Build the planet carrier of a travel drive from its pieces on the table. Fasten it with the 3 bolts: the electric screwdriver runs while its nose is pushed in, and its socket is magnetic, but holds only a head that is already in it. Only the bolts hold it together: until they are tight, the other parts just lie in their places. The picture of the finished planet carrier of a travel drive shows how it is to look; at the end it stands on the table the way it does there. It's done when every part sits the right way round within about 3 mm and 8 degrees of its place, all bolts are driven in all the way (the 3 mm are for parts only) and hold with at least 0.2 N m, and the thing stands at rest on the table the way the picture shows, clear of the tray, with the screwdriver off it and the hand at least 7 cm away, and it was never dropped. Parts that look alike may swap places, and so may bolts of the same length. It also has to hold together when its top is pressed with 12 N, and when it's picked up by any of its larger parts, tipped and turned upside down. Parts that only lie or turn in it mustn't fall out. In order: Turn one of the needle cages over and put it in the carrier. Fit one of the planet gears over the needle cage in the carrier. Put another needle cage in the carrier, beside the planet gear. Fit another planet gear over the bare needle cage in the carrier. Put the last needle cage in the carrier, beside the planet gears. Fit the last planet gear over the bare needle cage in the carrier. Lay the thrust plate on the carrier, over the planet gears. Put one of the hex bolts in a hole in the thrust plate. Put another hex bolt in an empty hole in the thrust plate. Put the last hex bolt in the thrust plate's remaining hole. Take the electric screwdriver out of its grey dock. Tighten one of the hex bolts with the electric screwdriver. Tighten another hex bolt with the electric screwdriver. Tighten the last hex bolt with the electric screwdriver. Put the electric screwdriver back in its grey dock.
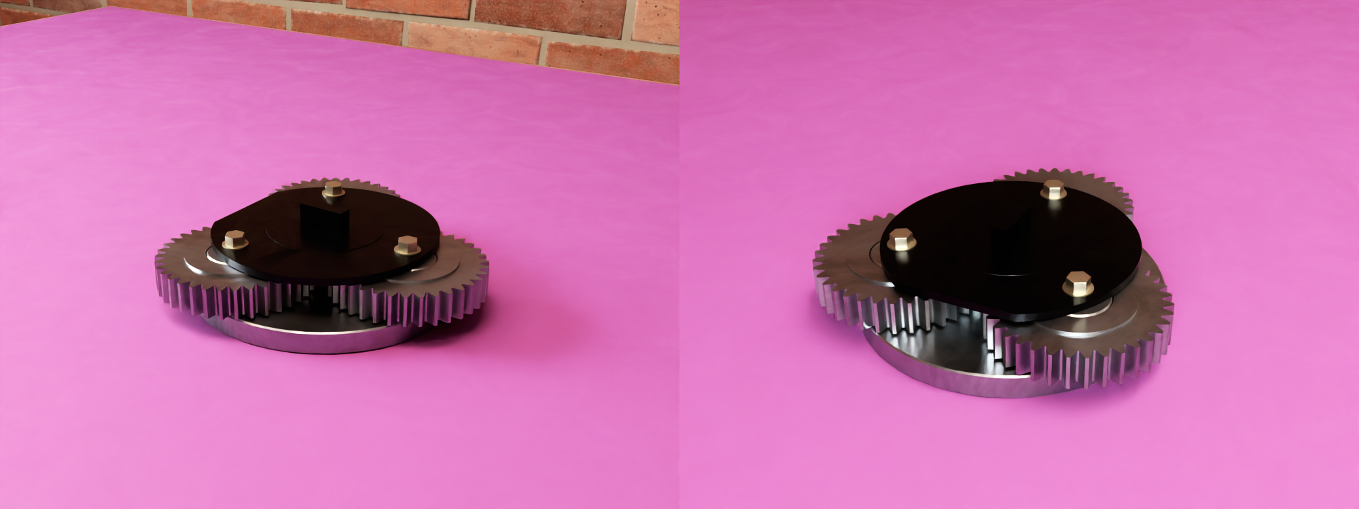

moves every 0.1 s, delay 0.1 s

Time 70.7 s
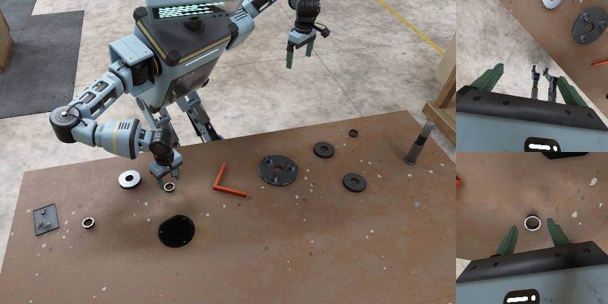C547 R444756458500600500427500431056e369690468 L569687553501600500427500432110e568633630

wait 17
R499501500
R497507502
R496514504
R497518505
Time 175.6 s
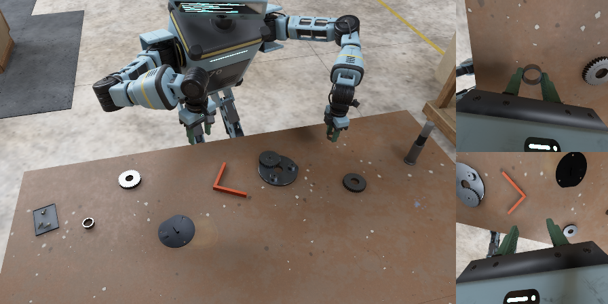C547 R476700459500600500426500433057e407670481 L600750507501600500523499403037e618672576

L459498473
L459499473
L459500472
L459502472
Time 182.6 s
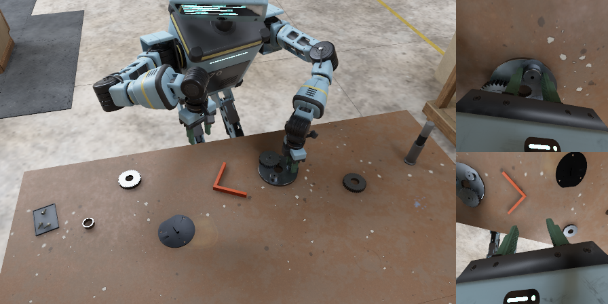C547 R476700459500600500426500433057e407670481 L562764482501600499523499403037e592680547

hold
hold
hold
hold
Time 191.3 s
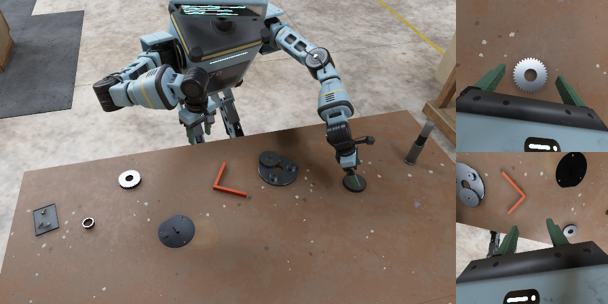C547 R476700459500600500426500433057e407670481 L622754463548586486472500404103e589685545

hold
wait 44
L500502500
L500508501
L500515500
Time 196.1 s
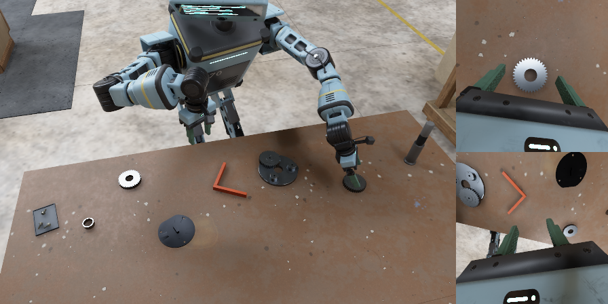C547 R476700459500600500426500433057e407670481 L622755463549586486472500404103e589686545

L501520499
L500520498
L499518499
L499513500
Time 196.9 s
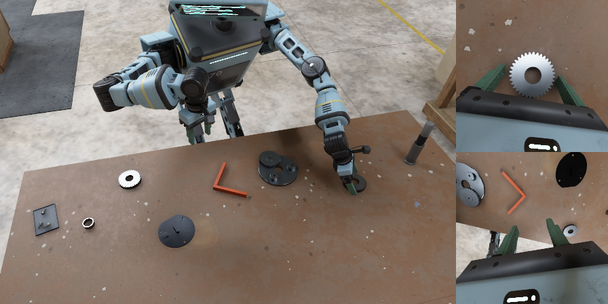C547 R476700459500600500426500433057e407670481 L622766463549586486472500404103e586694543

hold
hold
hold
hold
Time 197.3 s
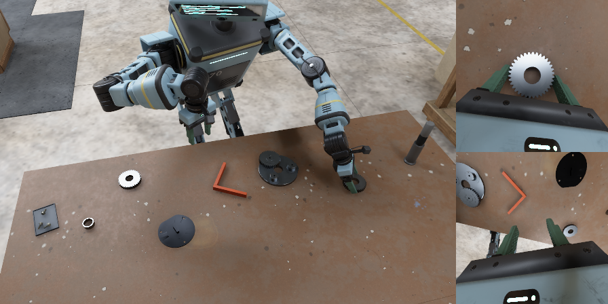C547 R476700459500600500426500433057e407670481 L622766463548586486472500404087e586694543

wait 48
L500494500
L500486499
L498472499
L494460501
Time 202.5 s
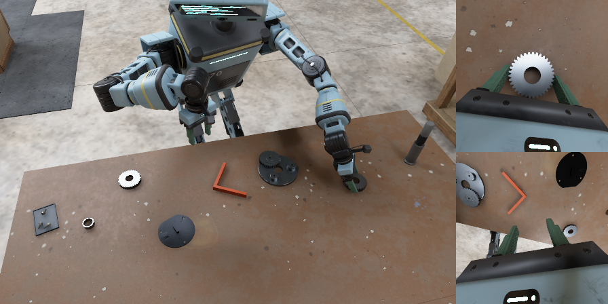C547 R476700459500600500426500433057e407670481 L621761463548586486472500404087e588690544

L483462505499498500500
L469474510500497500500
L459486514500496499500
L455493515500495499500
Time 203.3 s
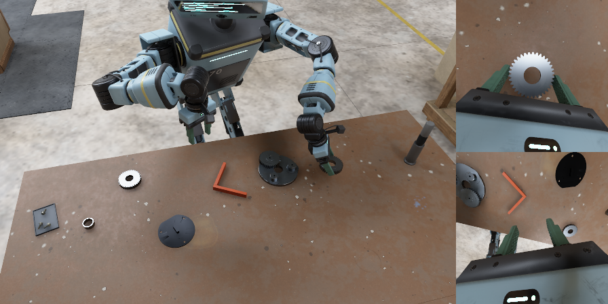C547 R476700459500600500426500433057e407670481 L592750473550586490482499402087e588674546

L452494512499495500500
L452500514500496500500
L457500512500496499500
L463505512500496500500
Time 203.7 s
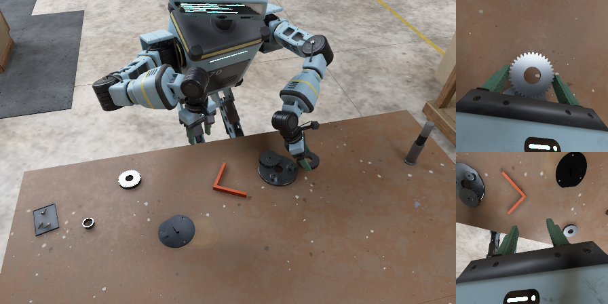C547 R476700459500600500426500433057e407669481 L569749480551586494490499401087e581672542

L475510509500497500500
L489512503
L497510501
hold
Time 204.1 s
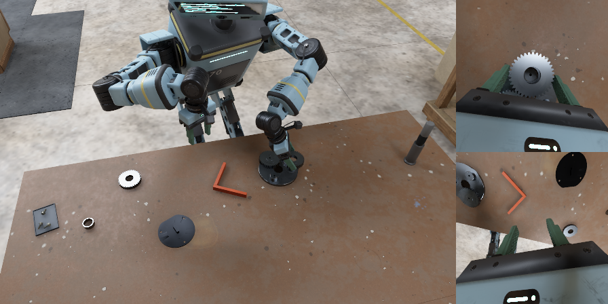C547 R476700459500600500426500433057e407669481 L563754482551586496493499400087e578675540

hold
L500498500
hold
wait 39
L500499500500500501500
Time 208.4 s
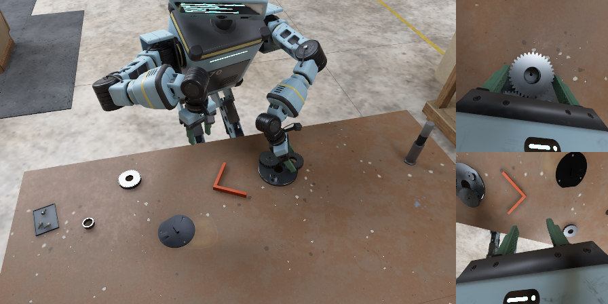C547 R476700459500600500426500433057e407669481 L563755482550586496492499400087e578675540

L501500500500500502500
L501502500500500504500
L500503500500500505500
L501503500500500504500
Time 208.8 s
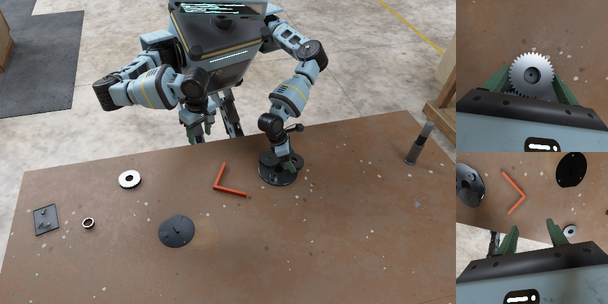C547 R476700459500600500426500433057e407669481 L563756482545589496492499400087e580676541

L501502500500500504500
L500502499500500503500
L500502499
L499502500500500500500
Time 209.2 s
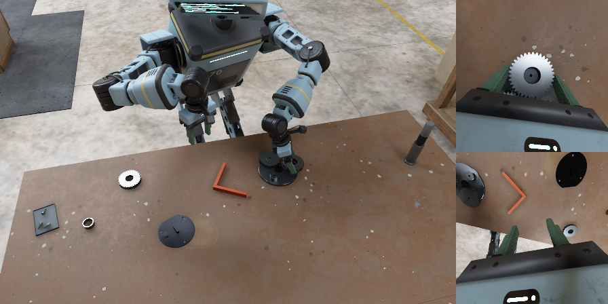C547 R476700459500600500426500433057e407669481 L563758481542591496492499400087e582677542

hold
L499500501
L498500501500500500500
hold
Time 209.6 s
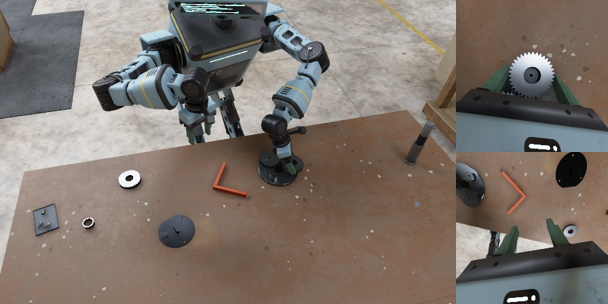C547 R476700459500600500426500433057e407669481 L563759482542591496492499400087e582677541

L498499501500500499500
L498499501500500498500
L498498501500500497500
L498498501500500497500
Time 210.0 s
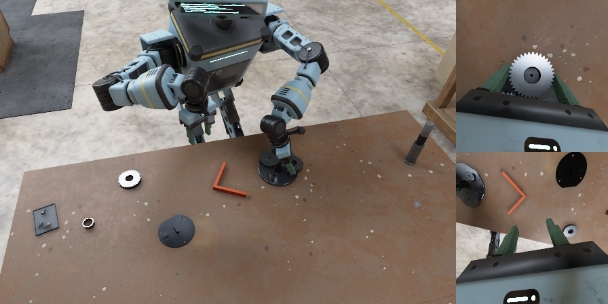C547 R476700459500600500426500433057e407669481 L563759482545589496492499400087e580677541

L498498500500500497500
L498498500500500497500
L498498500500500497500
L498498500500500497500
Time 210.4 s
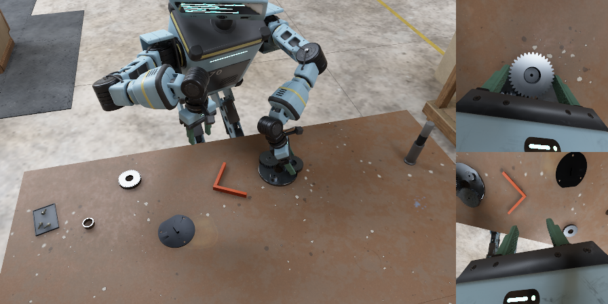C547 R476700459500600500426500433057e407669481 L563759482549587496493499400087e578678540

L498500500
L499502500500500499500
L499503500
L499502500
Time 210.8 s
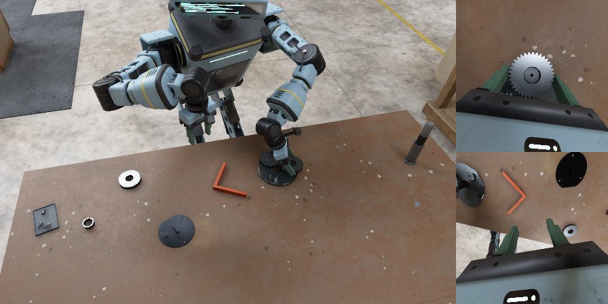C547 R476700459500600500426500433057e407669481 L563761482550586496493500400087e577679539

L500502500
L500503499
L500504499
L500502500499501499500
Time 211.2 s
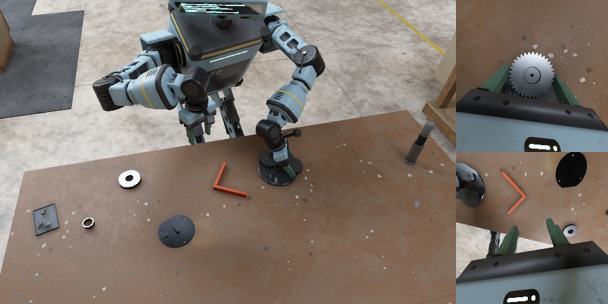C547 R476700459500600500426500433057e407669481 L563762482550586496493500400087e577680539

L500501499
L500501499500500500500
hold
hold
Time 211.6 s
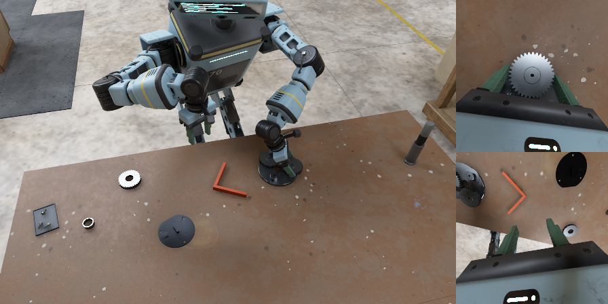C547 R476700460500600500426500433057e407669481 L563763482551586496492500400087e577680539

hold
L500502499499500500514
hold
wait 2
L500500501
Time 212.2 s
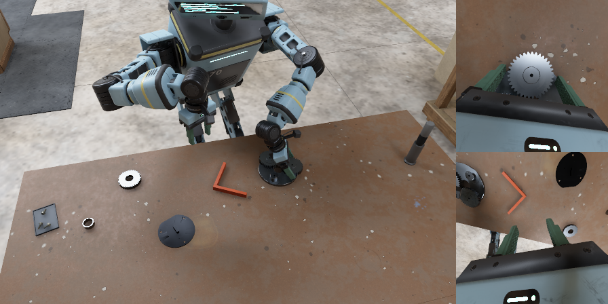C547 R476700459500600500426500433057e407669481 L563763481551586495492499400101e577680539

hold
hold
hold
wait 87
R497502499500501500500 L500497500
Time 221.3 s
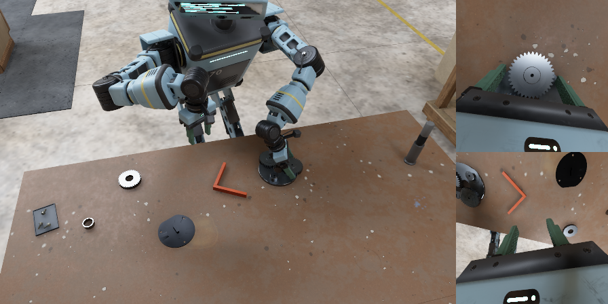C547 R476700459500600500426500433057e407669481 L563763481551586495492499400101e577680539

R491506496500503500500 L500490501
R482511492500505500500e484501506 L501479502e503483503
R472517488500508500500 L504468506
R464520485500511500500 L511465513
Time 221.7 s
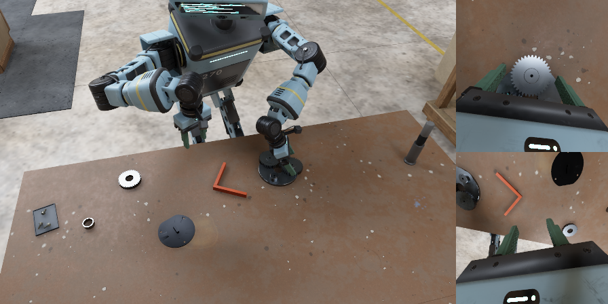C547 R469704456500600500421500439057e400670484 L564754483551586495492499400101e579673541

R460523484500513500500 L522474524
R459523484500513500500 L532485531
R457523484500512500500 L538492534
R456522483500512500500 L538494534
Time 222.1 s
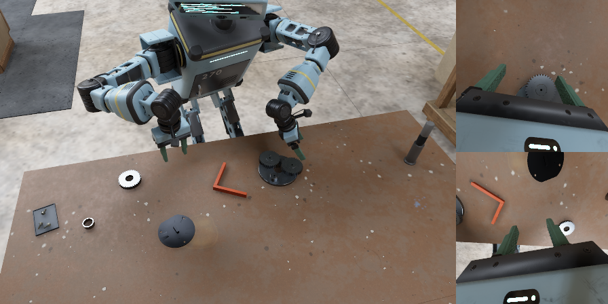C547 R451714449500600500411500455057e387677490 L577746495551586495492499400101e593665551

R456522483500513500500 L537495534e531487532
R455524483500513500500e478507516 L537495534
R456525484500512500500 L537497533501500500500e531497536
R457525483499512500503e484506514 L537496531e534508540
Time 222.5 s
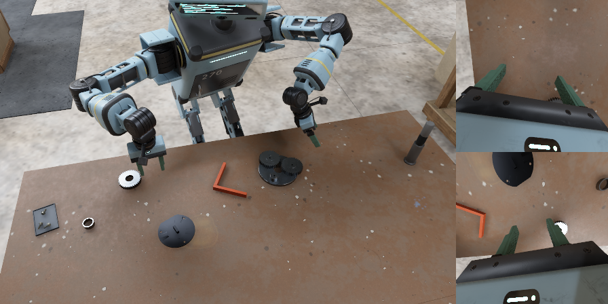C547 R431725442501600500404501473057e378681497 L593744509551586494492498400101e607660566

R458527483500513501500 L536498532
R458522482499513500496 L532493526e525507538
R456524485500513500500 L522496518e518511528
R457524486500512500500 L512498511
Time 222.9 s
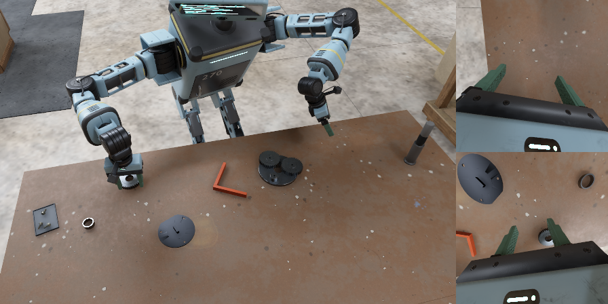C547 R412736435500600500400500492056e373684501 L606742521550586495492499400101e619665582

R457525484500512500500 L505499505
R458525482499513501500
R458526481499513501500 L500500499
R459525481500512500500
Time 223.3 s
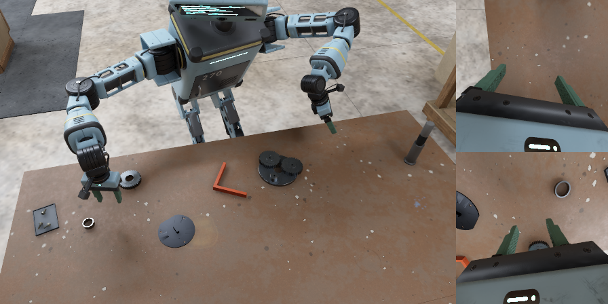C547 R393747427500600500401500511056e373687501 L608742522551586495492499400101e620665584

R460522482500512500500e509502491 L500500500
R465518485499511500500
R475512489499508500500
R485509494500504501500
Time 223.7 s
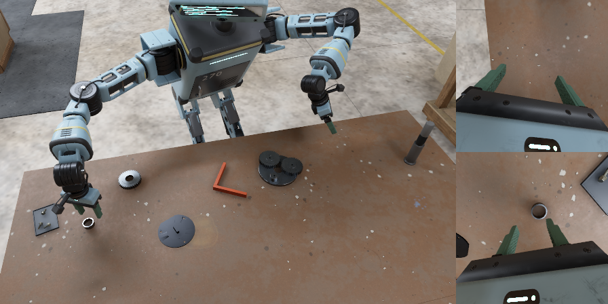C547 R378755421501600500404501527056e377688497 L608742522551586495492499400101e620665584

R495505497
hold
R500500500
hold
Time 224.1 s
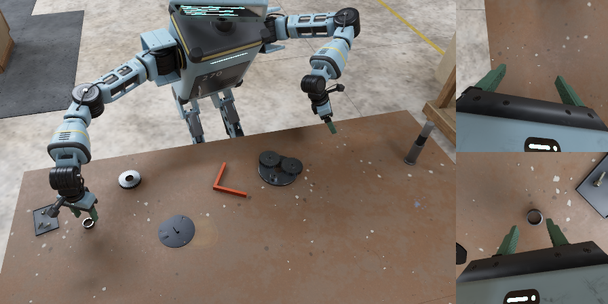C547 R377756421500600500404500527056e378689496 L608742522551586495492499400101e620665584

hold
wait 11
R499504500500501500500
R496510500
R495516500
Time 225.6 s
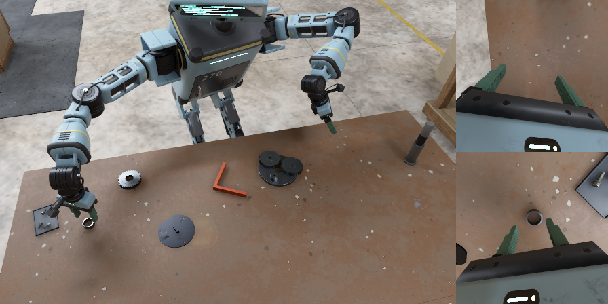C547 R376757421500600500404500528056e378690496 L608742522551586495492499400101e620665584

R496520501
R498519501
R500516500
R500510500
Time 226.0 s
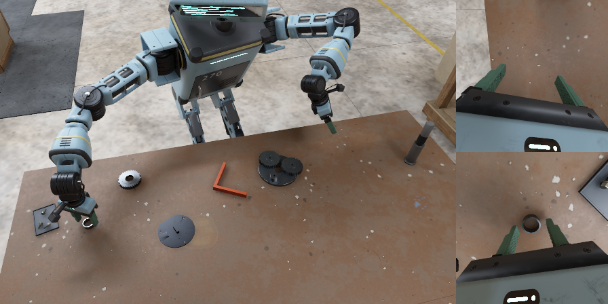C547 R375766421500600500404500528056e379692495 L608742522551586495492499400101e620665584

R500504500
R500501500
R500500500499500500469
hold
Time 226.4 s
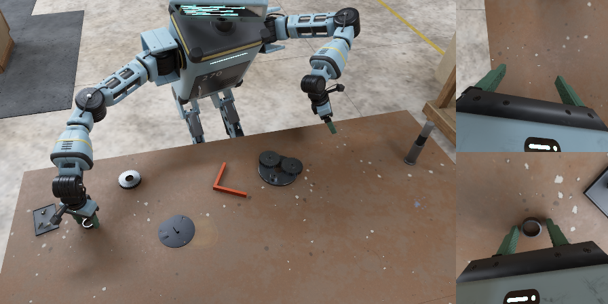C547 R375767421500600500404500528056e379693495 L608742522551586495492499400101e620665584

hold
R500500500
hold
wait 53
R500494500
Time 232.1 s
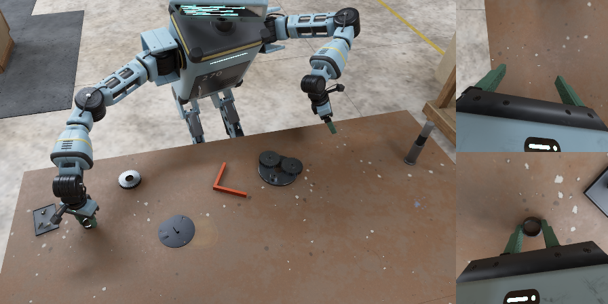C547 R375767421500600499404500528037e379693496 L608742522551586495492499400101e620665584

R500486499
R502474499
R506464501
R519466506
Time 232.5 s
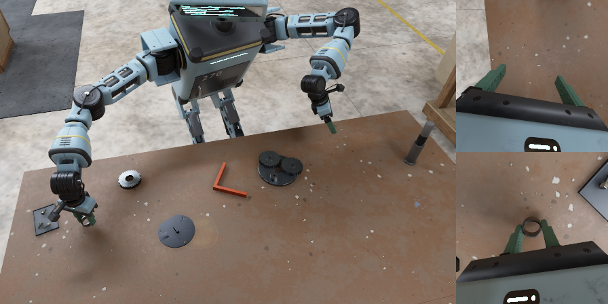C547 R376759421500600499404500528037e377689497 L608742522551586495492499400101e620665584

R535476511
R545487514
R548494515501500499500
R548498515
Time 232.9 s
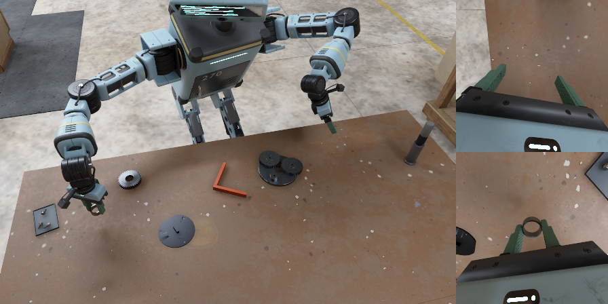C547 R391750425499600499404500528037e374687501 L608742522551586495492499400101e620665584

R548499514e503496497
R549499513
R549499513
R548500513
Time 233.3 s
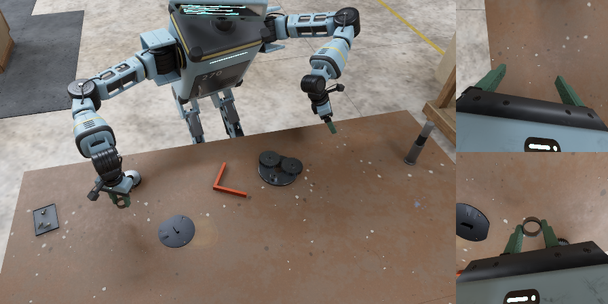C547 R412749431500600500404500528037e376687498 L608742522551586495492499400101e619665584

R546499513
R547501513
R549502514e518497485
R551501514
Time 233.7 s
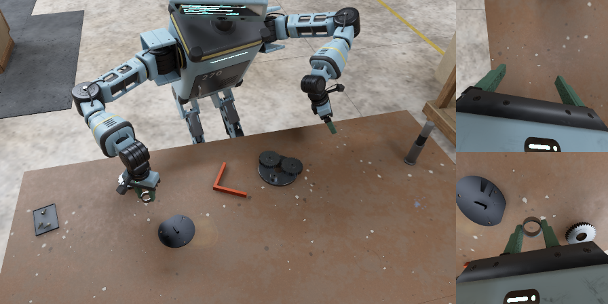C547 R433749437500600500404500528037e382686493 L608742522551586495492499400101e620665584

R549499513
R548500512
R547501512e527497484
R548501513
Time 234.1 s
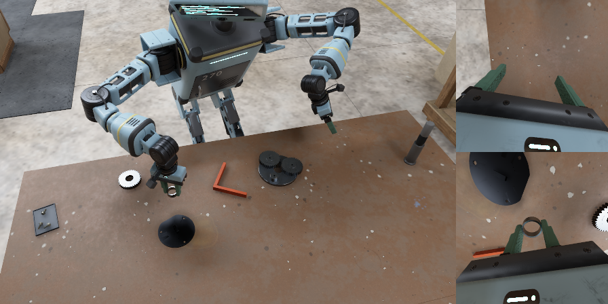C547 R455750442500600500404500528037e393686485 L608742522551586495492499400101e620665584

R550500514
R549500515
R548499515
R547500516e536497489
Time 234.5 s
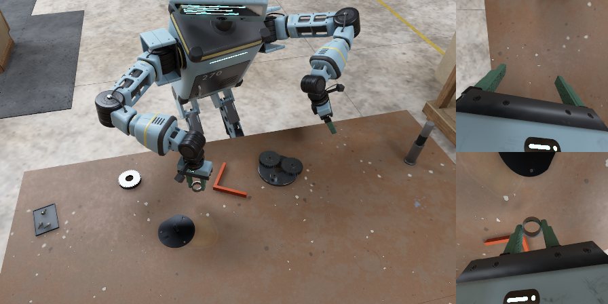C547 R479750449500600500404500528037e408686479 L608742522551586495492499400101e620665584

R547500516
R546500515
R545500513
R547500513
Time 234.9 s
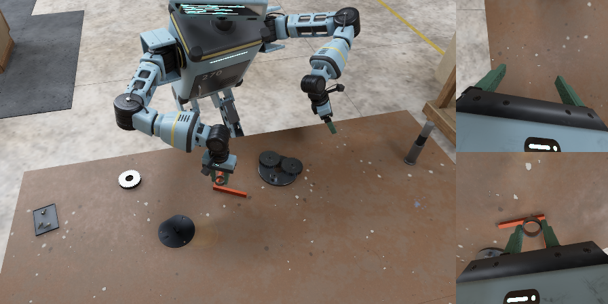C547 R497750455500600500404500528037e425685475 L608742522551586495492499400101e619665584

R548500514499500500500
R549499515
R550497516e547497504
R549497516
